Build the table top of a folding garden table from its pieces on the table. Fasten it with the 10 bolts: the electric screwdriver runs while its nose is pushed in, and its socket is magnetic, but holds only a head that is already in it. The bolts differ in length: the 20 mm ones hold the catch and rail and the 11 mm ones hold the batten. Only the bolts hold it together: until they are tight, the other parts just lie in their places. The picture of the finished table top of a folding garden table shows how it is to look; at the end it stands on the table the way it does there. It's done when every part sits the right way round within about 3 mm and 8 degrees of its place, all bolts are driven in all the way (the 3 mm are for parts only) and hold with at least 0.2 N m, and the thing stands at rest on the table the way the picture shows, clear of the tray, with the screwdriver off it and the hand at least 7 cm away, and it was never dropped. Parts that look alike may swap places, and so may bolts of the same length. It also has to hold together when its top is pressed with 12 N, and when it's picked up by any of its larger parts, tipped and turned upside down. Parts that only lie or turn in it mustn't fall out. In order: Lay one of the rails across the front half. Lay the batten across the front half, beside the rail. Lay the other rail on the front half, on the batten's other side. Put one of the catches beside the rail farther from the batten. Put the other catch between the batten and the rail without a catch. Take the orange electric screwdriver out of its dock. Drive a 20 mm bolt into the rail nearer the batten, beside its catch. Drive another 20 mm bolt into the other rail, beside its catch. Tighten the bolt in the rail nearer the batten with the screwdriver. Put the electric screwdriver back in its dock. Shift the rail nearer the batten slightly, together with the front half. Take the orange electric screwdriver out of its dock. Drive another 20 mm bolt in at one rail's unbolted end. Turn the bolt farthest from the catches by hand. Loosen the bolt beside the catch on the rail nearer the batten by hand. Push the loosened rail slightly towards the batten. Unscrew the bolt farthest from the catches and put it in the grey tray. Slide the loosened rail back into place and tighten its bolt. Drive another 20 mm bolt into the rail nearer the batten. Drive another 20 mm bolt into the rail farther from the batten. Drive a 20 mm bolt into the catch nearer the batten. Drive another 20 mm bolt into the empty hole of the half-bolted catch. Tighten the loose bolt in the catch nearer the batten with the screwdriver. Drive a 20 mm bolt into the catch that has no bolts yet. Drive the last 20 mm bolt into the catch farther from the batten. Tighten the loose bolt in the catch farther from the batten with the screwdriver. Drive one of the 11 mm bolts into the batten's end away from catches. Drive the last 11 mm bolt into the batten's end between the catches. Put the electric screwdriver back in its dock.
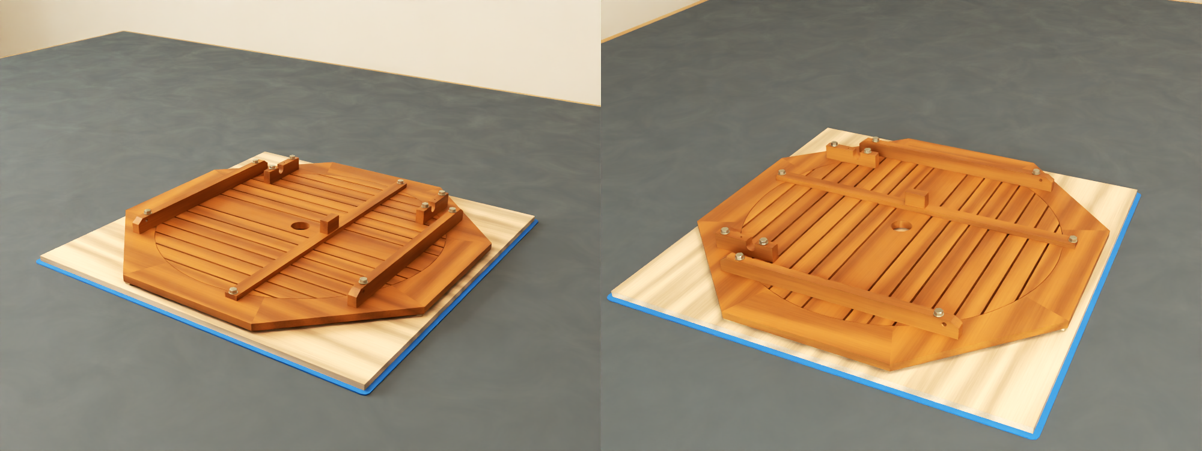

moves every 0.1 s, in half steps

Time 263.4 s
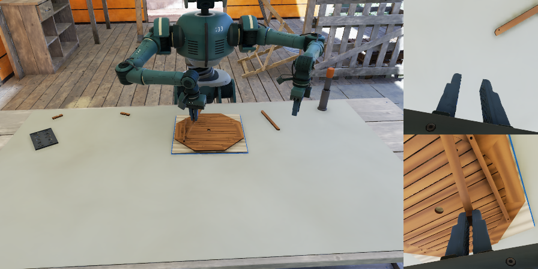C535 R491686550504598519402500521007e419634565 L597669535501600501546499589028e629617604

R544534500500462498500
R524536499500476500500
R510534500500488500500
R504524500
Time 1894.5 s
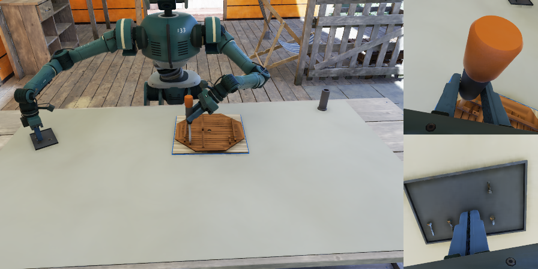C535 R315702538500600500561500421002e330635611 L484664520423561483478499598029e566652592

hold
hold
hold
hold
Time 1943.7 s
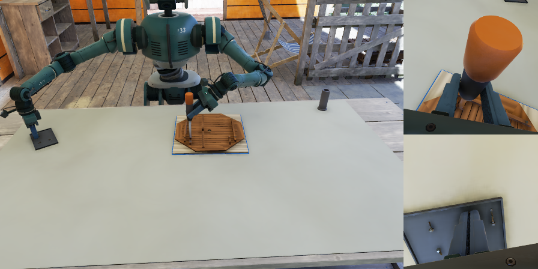C535 R307702543499600499441500580002e331639614 L484666529422561483478499598029e571652597

hold
hold
hold
hold
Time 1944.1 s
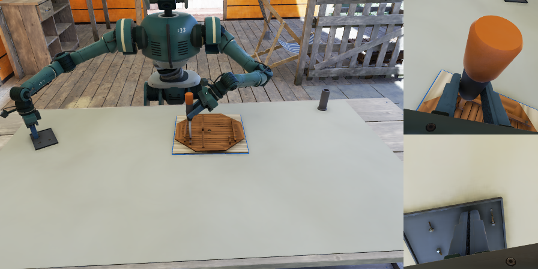C535 R307702543499600499441500580002e331639614 L484666529422561483478499598029e571652597

hold
hold
hold
hold
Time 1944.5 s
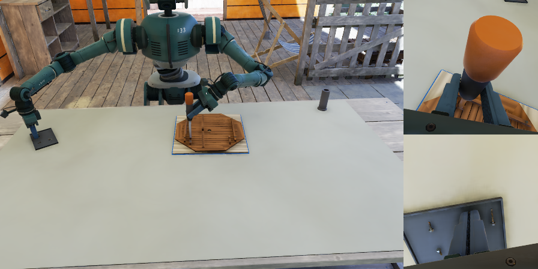C535 R307702543499600499441500580002e331639614 L484666529422561483478499598029e571652597

hold
hold
hold
hold
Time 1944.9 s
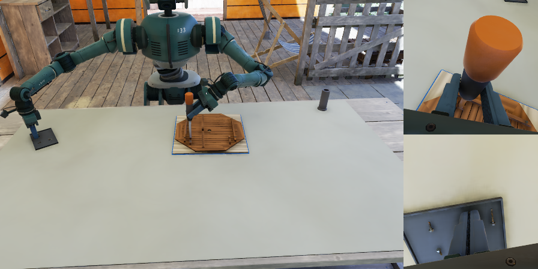C535 R307702543499600499441500580002e331639614 L484666529422561483478499598029e571652597

hold
hold
hold
hold
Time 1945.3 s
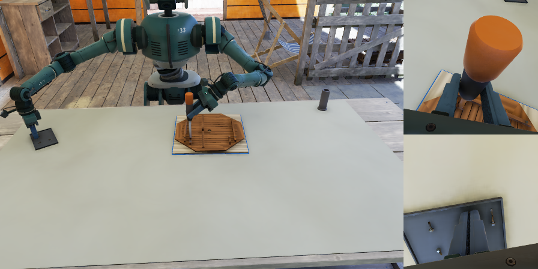C535 R307702543499600499441500580002e331639614 L484666529422561483478499598029e571652597

hold
L500510498
L500504498
L498496500
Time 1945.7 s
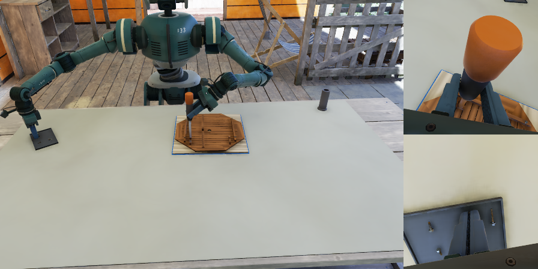C535 R307702543499600499441500580002e331639614 L484665529422561484478499598029e571652597

L498490498
L500484494
L501474488
L501478478
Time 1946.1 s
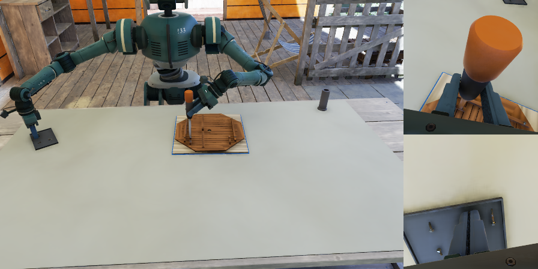C535 R307702543499600499441500580002e331639614 L484662528423561483478499598029e570651595

L499492472
L500498468
L499502472
L501502482
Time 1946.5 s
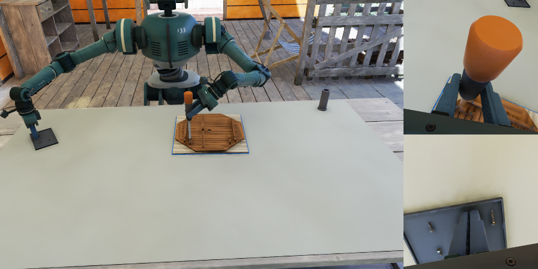C535 R307702543499600499441500580002e331639614 L484661521423561484478499598029e567650591

L500502492
hold
L500500500
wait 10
L500500500
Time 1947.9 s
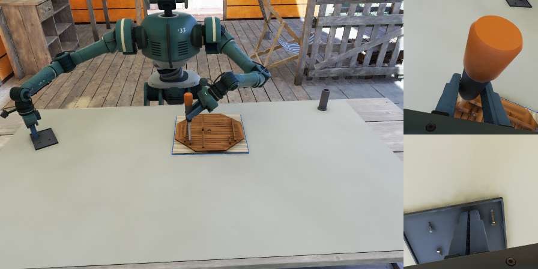C535 R307702543499600499441500580002e331639614 L484662520423561483478499598029e566650591

L500506500
L500510500
L500510500
L500510500
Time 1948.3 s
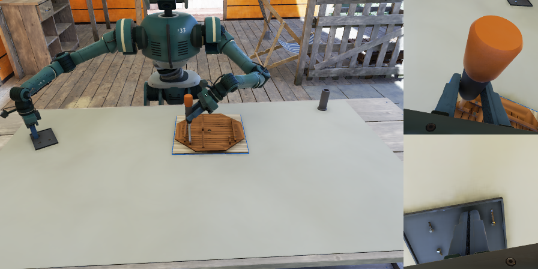C535 R307702543499600499441500580002e331639614 L484663520423561483478499598029e566651591

L500512500
hold
L500510500
L502512500
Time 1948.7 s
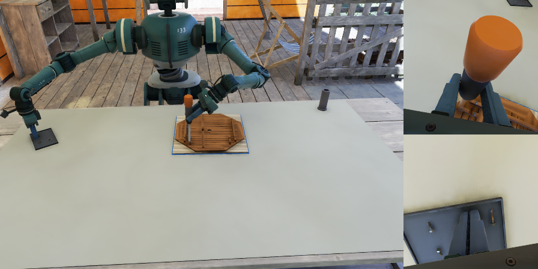C535 R307702543499600499441500580002e331639614 L483664520422561483478499598029e566652591

hold
hold
hold
L500512498
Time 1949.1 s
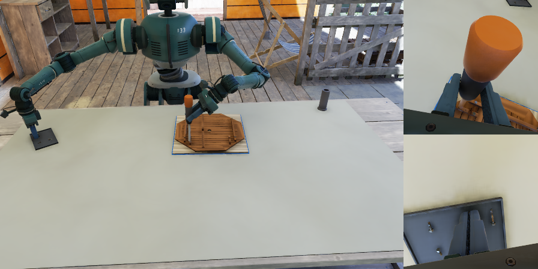C535 R307702543499600499441500580002e331639614 L484664520422560484478498598029e566652592

hold
hold
hold
L502512498
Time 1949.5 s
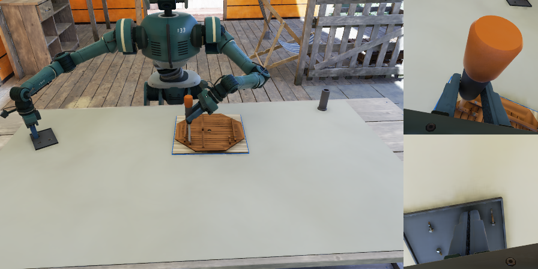C535 R307702543499600499441500580002e331639614 L483664520422561484478498598029e566652591

hold
hold
hold
hold
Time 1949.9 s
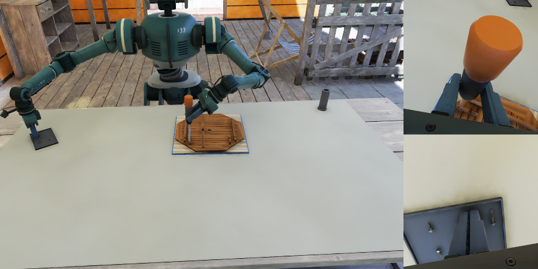C535 R307702543499600499441500580002e331639614 L484664520422560484478498598029e566652592

hold
hold
hold
hold
